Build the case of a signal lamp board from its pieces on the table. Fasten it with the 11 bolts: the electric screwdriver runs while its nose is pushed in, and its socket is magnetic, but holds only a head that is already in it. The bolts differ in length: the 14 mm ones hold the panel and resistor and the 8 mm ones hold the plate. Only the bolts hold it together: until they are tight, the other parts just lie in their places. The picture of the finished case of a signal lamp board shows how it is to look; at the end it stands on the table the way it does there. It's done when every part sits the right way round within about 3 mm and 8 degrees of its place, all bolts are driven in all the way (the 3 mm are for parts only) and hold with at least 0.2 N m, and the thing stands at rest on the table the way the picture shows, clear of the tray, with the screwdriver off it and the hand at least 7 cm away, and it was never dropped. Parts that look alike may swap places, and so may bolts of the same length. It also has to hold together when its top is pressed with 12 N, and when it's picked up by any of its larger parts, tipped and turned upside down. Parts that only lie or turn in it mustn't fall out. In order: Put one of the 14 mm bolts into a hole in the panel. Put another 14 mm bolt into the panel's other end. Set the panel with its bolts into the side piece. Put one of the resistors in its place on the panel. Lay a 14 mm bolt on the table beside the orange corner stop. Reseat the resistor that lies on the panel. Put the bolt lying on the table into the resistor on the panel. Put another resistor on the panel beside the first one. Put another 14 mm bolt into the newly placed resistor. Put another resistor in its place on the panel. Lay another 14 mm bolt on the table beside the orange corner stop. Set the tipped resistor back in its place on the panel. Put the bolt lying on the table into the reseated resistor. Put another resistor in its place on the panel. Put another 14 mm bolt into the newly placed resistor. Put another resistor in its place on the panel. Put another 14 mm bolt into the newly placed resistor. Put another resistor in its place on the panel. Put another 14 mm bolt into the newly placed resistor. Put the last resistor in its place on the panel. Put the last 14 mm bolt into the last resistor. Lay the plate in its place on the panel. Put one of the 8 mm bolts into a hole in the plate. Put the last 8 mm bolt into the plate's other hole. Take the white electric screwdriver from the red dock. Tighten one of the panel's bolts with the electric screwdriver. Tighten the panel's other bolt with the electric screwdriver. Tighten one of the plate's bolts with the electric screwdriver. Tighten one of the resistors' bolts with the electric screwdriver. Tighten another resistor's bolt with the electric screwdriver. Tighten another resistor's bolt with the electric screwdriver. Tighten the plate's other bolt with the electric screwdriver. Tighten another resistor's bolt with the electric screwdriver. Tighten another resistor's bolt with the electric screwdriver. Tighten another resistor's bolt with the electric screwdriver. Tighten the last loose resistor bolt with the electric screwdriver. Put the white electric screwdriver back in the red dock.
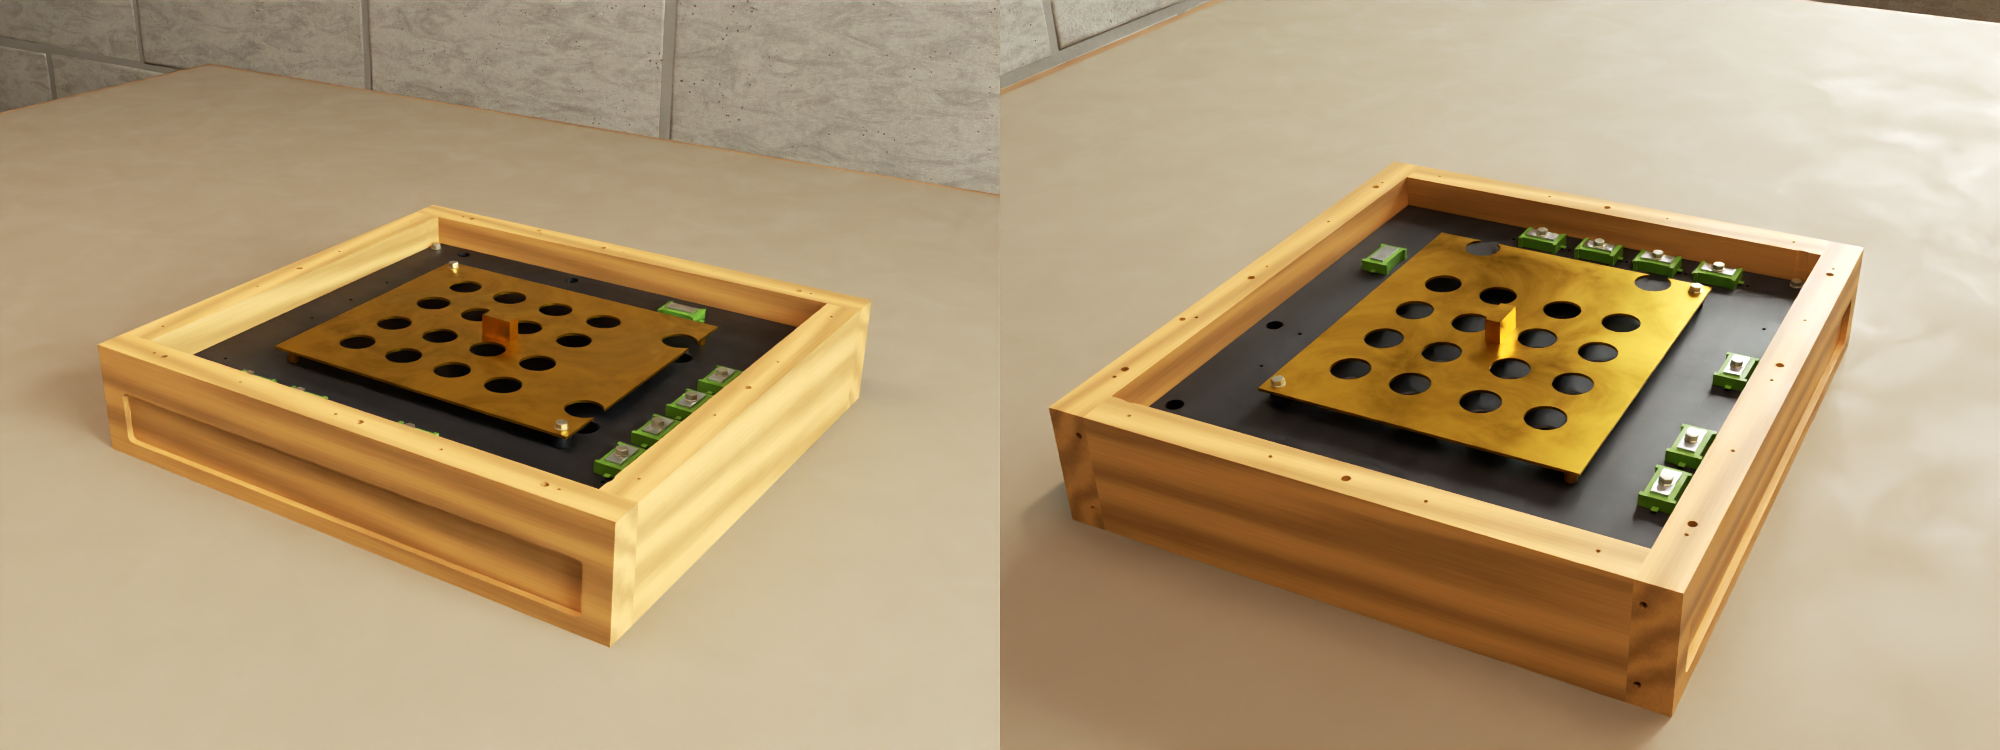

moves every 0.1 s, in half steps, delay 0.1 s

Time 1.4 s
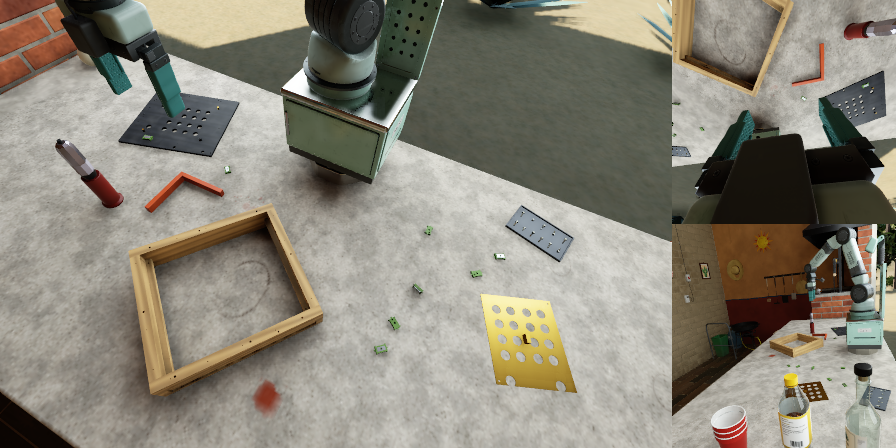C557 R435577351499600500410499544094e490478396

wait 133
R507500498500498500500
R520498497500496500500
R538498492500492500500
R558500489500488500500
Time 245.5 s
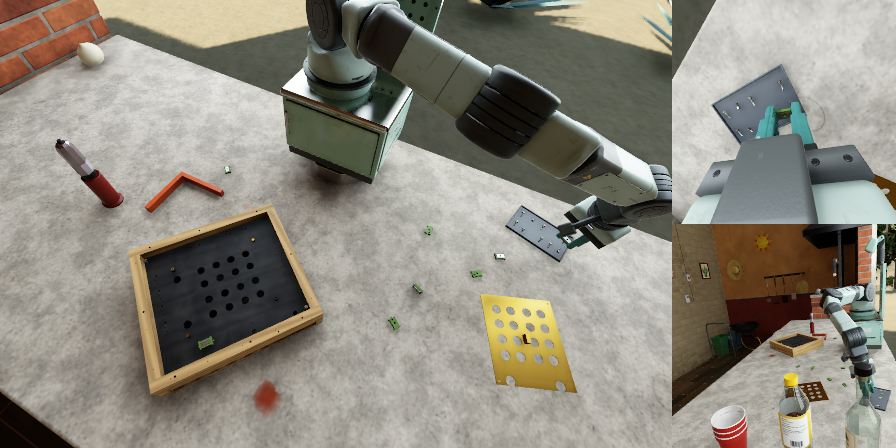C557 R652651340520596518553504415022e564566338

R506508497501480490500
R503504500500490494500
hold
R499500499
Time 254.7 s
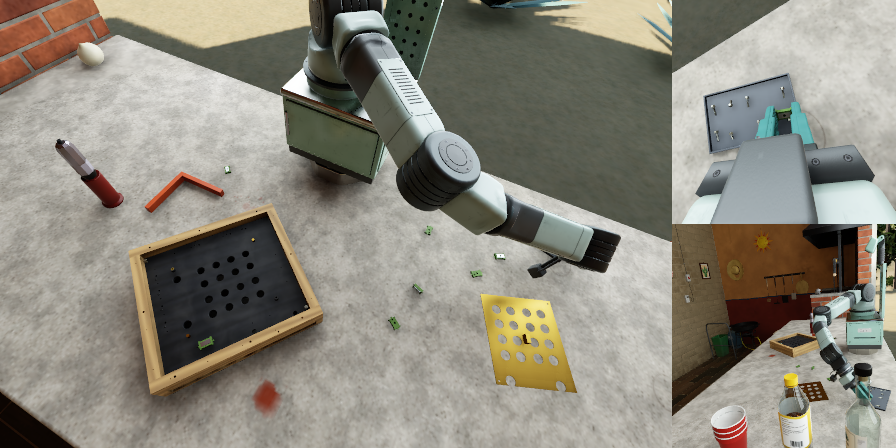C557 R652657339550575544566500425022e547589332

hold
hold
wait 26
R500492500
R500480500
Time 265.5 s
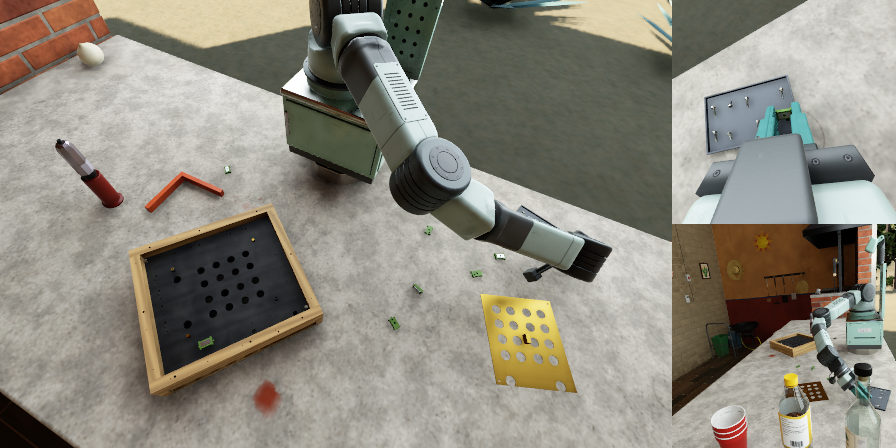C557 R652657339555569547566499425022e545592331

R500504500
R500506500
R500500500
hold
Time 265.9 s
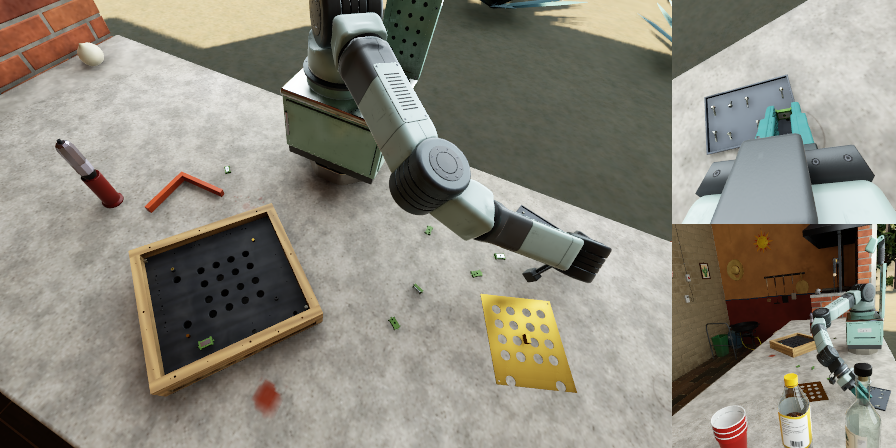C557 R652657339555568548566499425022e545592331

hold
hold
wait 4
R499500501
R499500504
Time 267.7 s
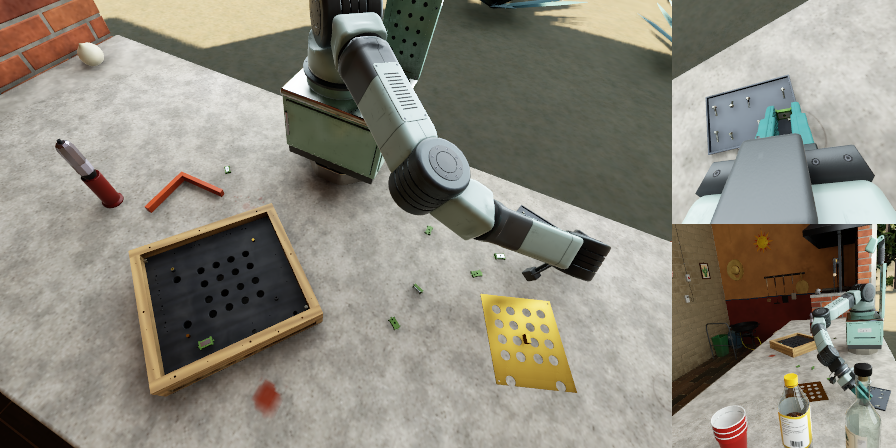C557 R652657339555569548566499425022e544592331

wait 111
R500490500
R500478500
R494466497
R486458497499502499500
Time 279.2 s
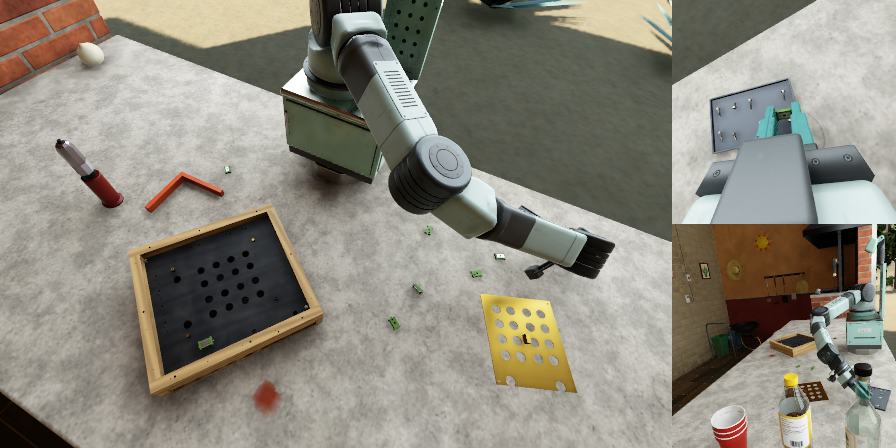C557 R651654339555569547566499425022e544590330

R463454489494504500500
R436456483490506502500
R415462476487506502500
R406474473484506502500
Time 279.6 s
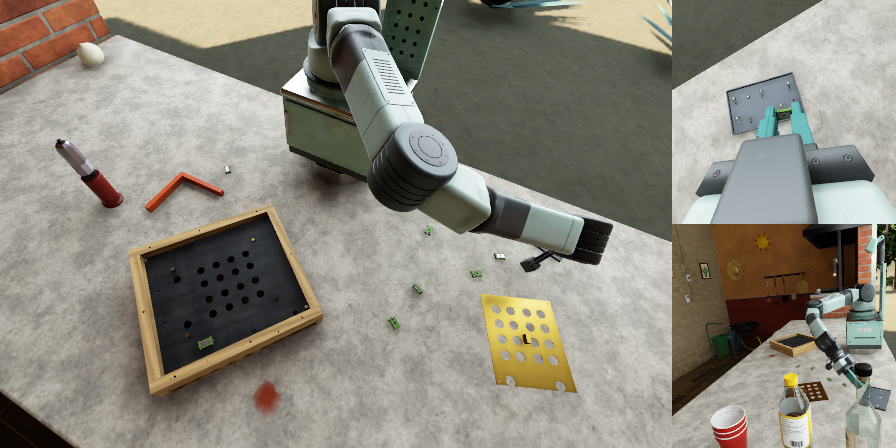C557 R641644337557571541563495422022e533580325

R399480472483508503500e404440482
R396482472485508505500
R399486472486506506500
R399488472486506506500
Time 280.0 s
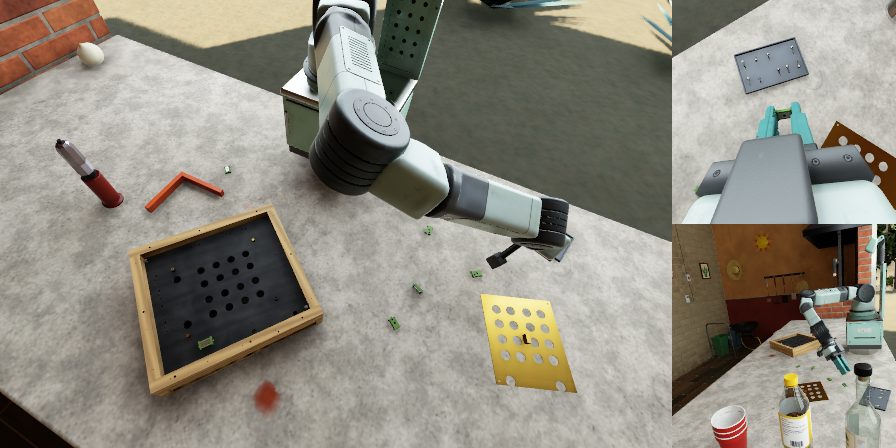C557 R619640330558577528558486420022e512566321

R396488472486506506500
R395490474486506506500
R396492472486506509500
R396492472487506510500e428450525
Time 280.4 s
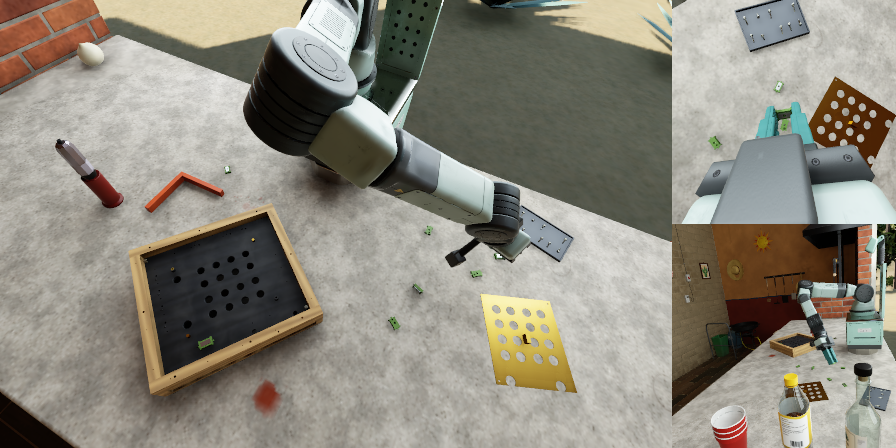C557 R596637325555582517555480419022e494552323

R393494472489506509500
R398494473489506509500
R396494472489506512500
R399496475490506510500
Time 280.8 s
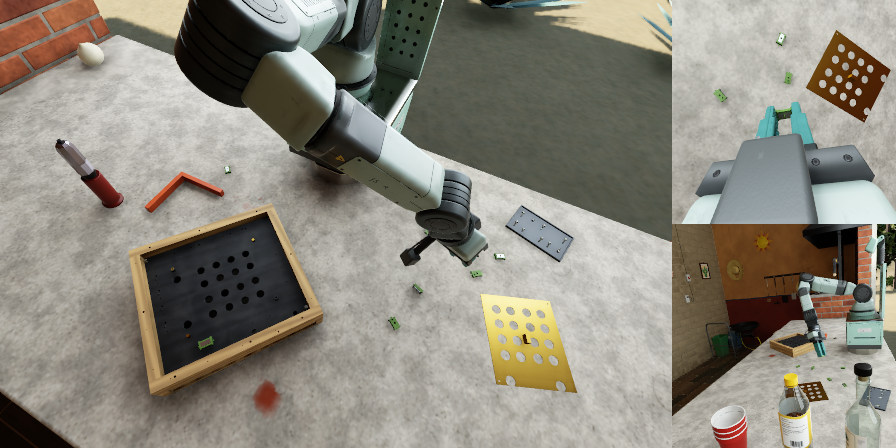C557 R573636319550586506552476418022e479542330

R396498475490506510500
R396498475492506511500e441478541
R393500475493506513500
R392500474493504513500
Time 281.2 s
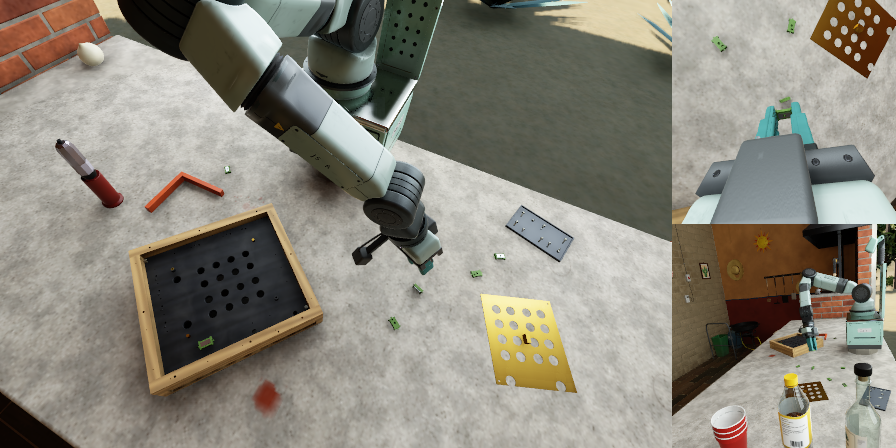C557 R550635313543590498550474418022e466535339

R393500472493504513500
R395500474496506513500
R392500474496506513500
R392500474496504513500e454500542
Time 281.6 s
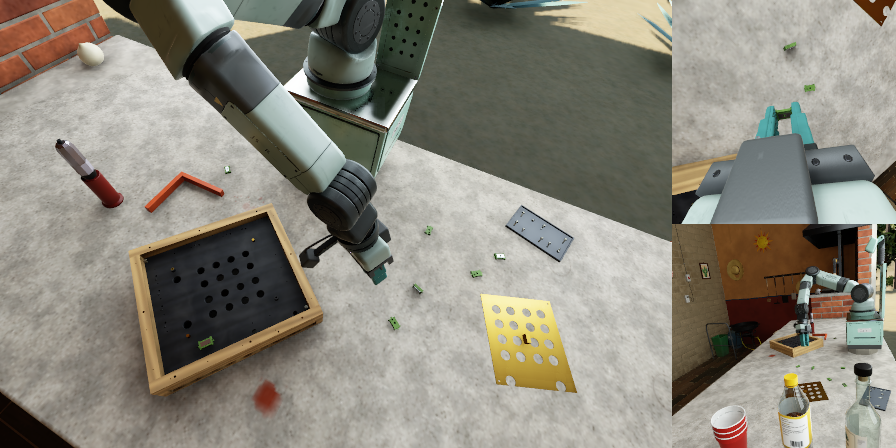C557 R526635307534594493550476417022e455531348

R393500475499504513500
R391502475499504513500
R389502476499504513500
R392502476500504514500
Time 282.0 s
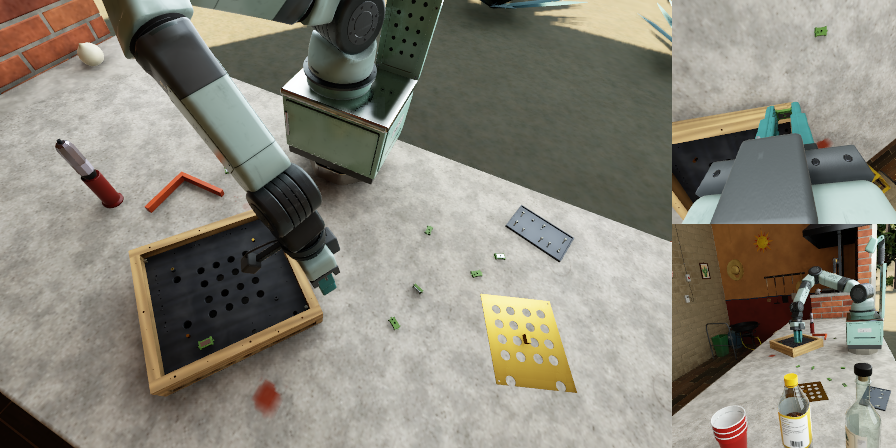C557 R502636302524596490549479416022e445531357

R392504476502504513500
R391504478502504513500e475516523
R391506478503504511500
R396506478503504511500
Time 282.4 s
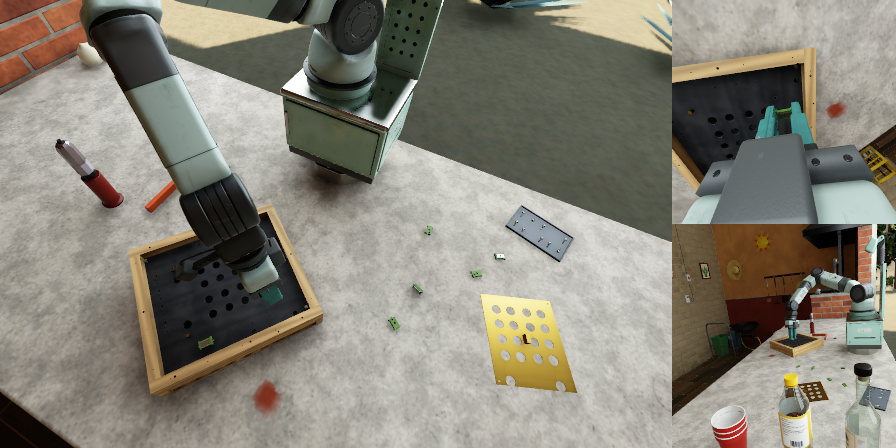C557 R478636297515598491549485414022e440533363

R394508478503504511500
R394508478506504511500
R396510478506504511500
R396512478506504511500
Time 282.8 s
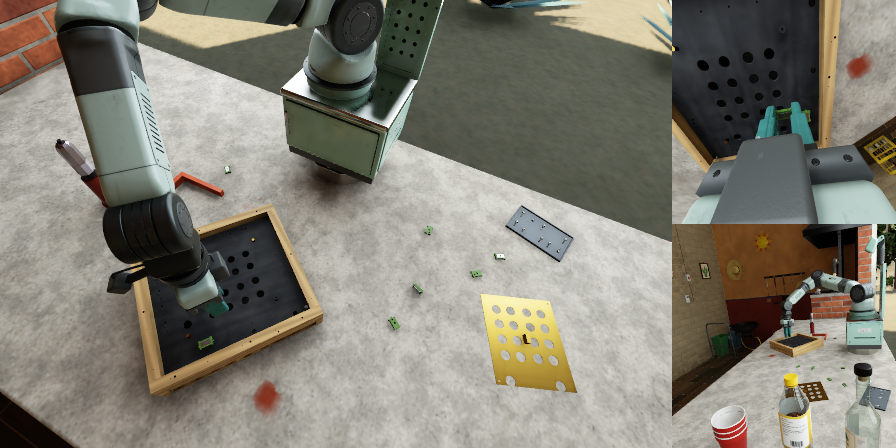C557 R454638292507600494547492412022e437538365

R408516480506504508500e494540489
R423516482504502507500
R443516487503502506500
R466514492503502503500
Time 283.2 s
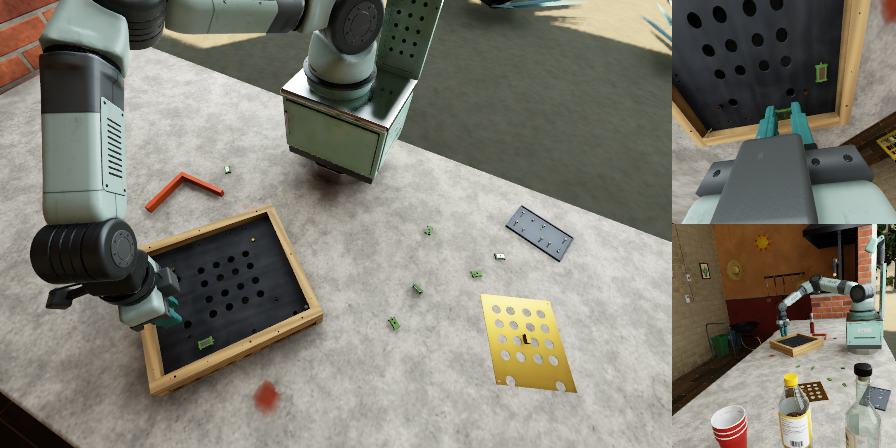C557 R435641288501600499545498411022e436546362

R482510496
R493506499501500501500
hold
hold
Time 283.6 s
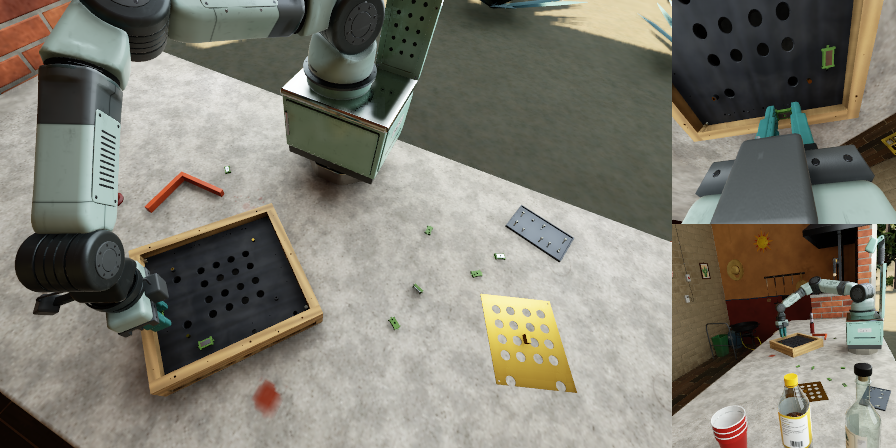C557 R431643287500600500545500410022e436549360

hold
hold
R499500499
hold
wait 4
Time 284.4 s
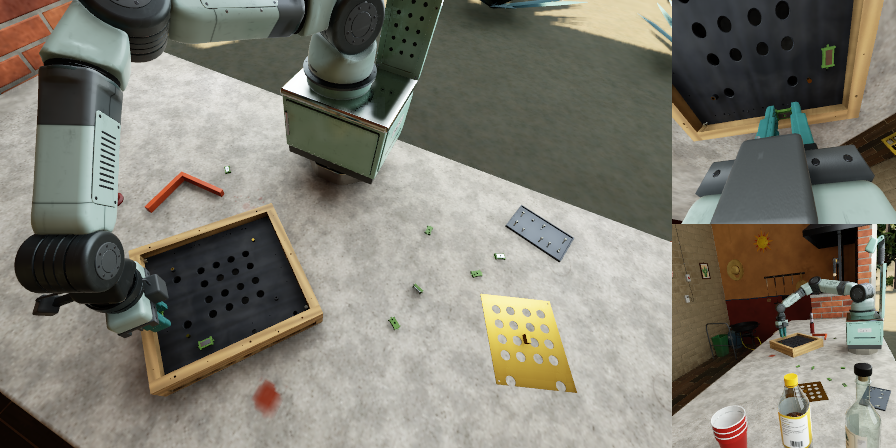C557 R431643287500600500545500410022e436549360

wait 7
R500502500
R499506501
R499508501
R497510500
R497510500
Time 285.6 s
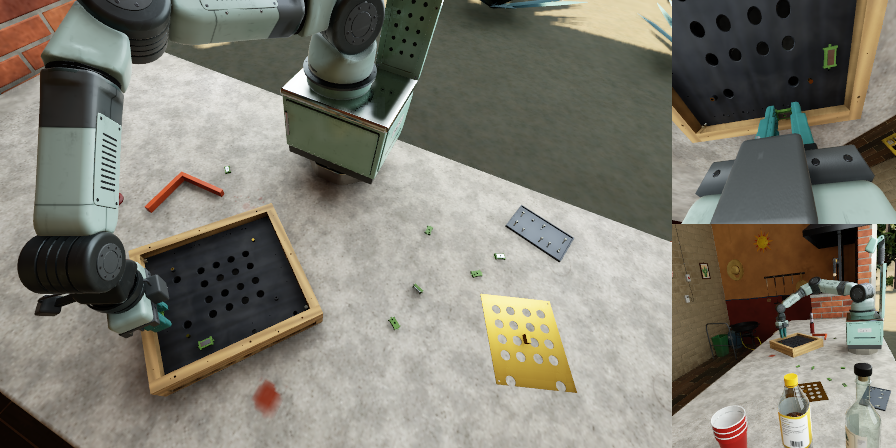C557 R431644287500600500544500410022e436550360

R497510500
R499510499
R500510500
R500510500
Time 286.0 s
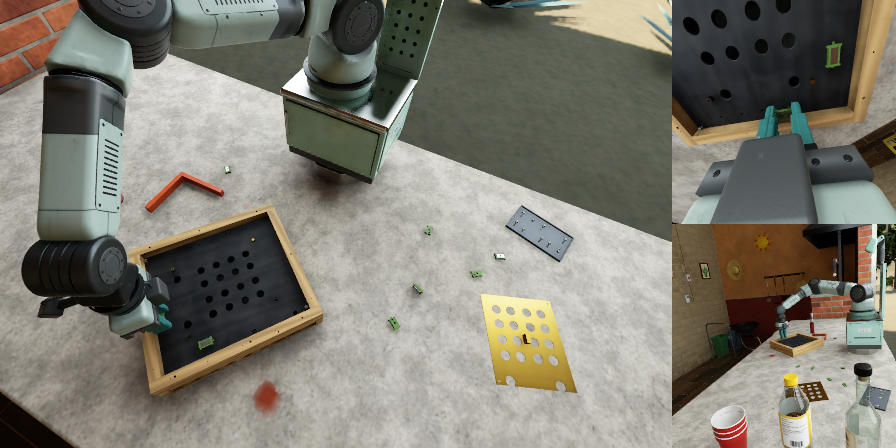C557 R430647287500600500544500410022e436551360

R500508500
R500506500
R500506500
R500504500
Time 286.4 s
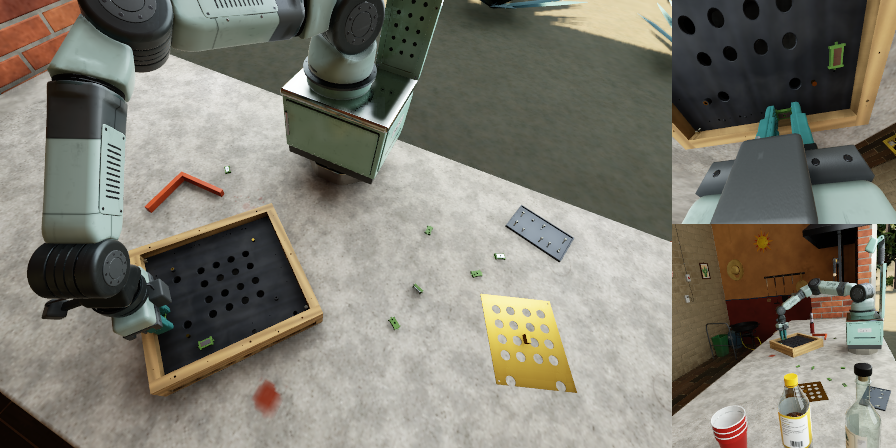C557 R430648287500600500544500410022e436553359

R500504500
R500504500
R500504500
R499504501
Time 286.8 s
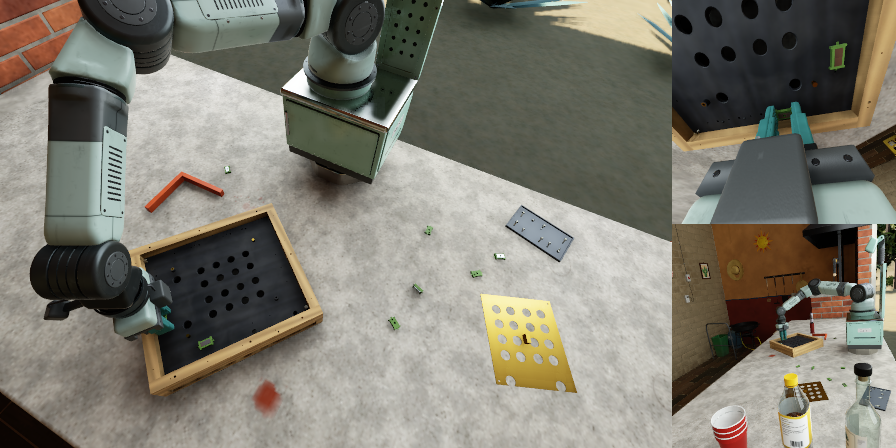C557 R430649287500600500545500410022e436553359

R500506500
R500506500
R500500500
hold
hold
hold
hold
hold
hold
R500502500
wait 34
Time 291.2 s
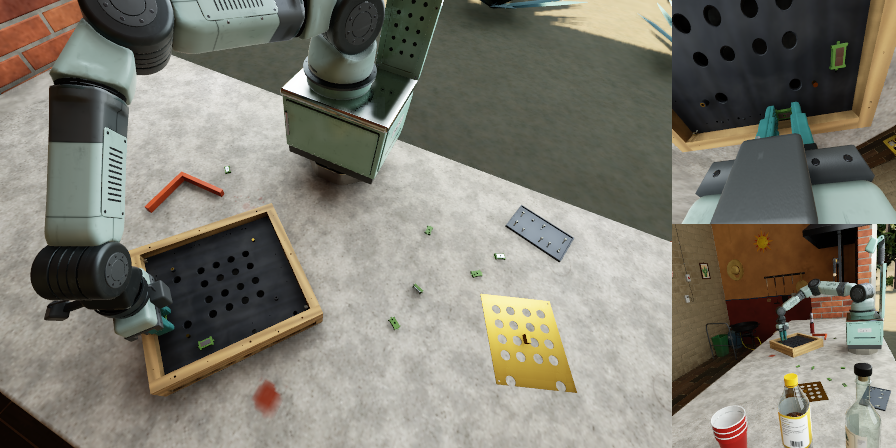C557 R430650287500600500545500410022e436553359

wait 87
R500500500
hold
R500500500500500500514
R500500500500500500504
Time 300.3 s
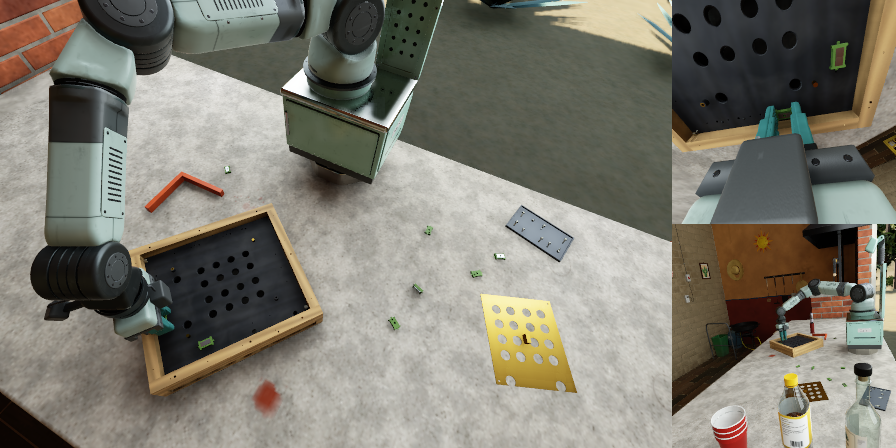C557 R430650287500600500545500410022e436553359

hold
R500492500
R501482501
R514468503501504501500
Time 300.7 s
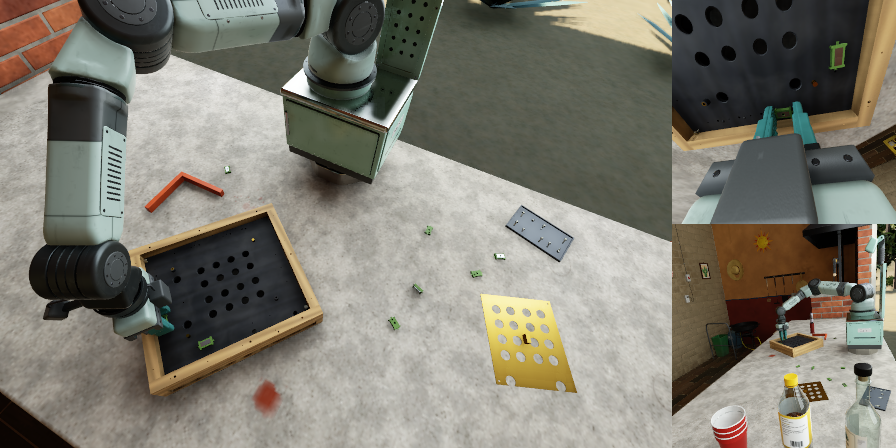C557 R430649287500600500545500410026e436553359

R530456504501510501500
R558460506501522504500
R585472510503534506497
R603484514504540507507e536450477
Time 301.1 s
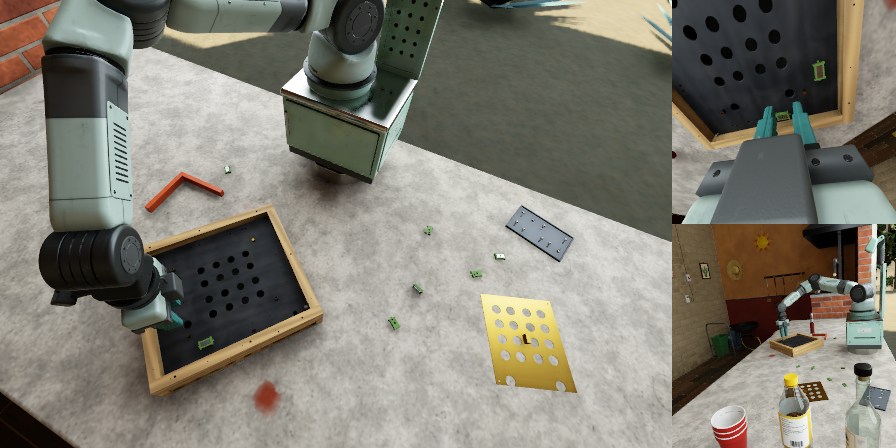C557 R440641288498600501533502406026e438544359

R606488517504540507500
R602490518503540508500
R602492518500540508497
R605494521500540508500
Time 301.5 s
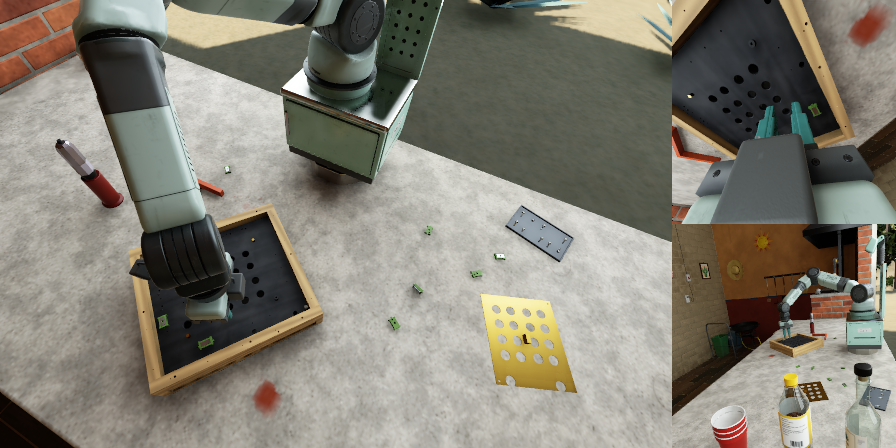C557 R463638292493600504503504400023e448533354

R605494524499540510496
R602494524497540509500e565468471
R601494525496540510500
R601496525494540509500
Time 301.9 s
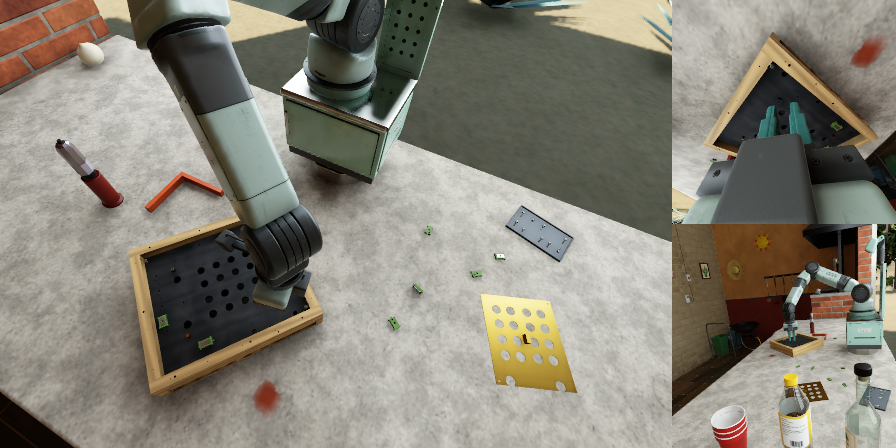C557 R486637297487599505473502404019e462524346

R601496525493540510500e576478473
R602498527493538510500
R601500528492538509497
R600500529489538509500
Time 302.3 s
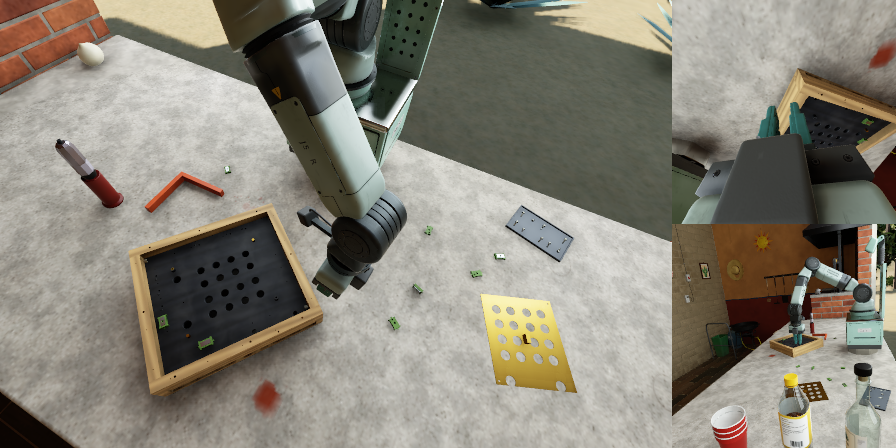C557 R509636303481598505446494416019e480519340

R604498531487540510506
R604500534486540509500
R600500535486538509500e592496491
R601502536485538507500
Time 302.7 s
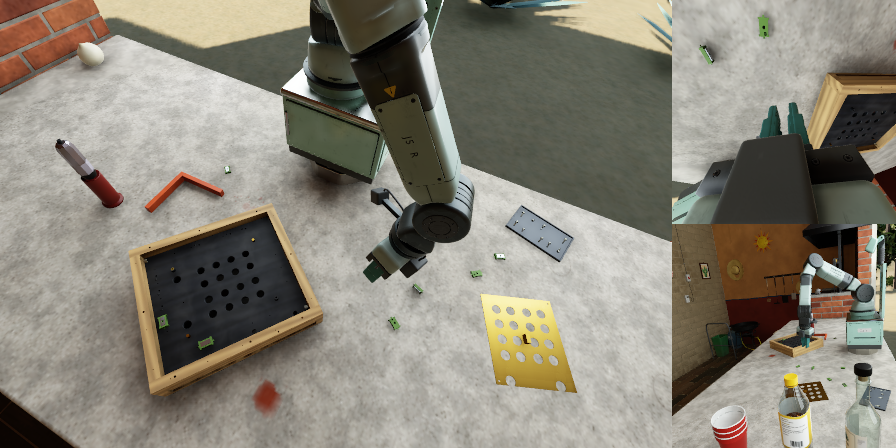C557 R531636310475597501425482436015e501515337

R600504538482538507500
R597504538482538507503
R597502538482536505496
R600504541480536503500e591510515
